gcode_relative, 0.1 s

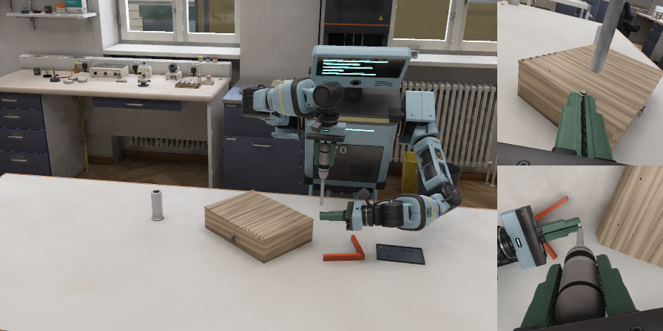R 553 -84 1077, -1 0 -100, -9 -100 0, 33. L 557 -74 894, -9 -98 -15, -100 9 0, 2. Base. Camera 2054 -68 1643, -92 -15 -37, -17 99 1

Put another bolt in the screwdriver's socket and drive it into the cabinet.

T1 G91 G1 X0.3 Y0.4 Z-0.5 A0.0 B0.0 C0.0 S0.0
T2 G91 G1 X0.0 Y0.0 Z0.0 A0.0 B0.0 C0.0 S0.0
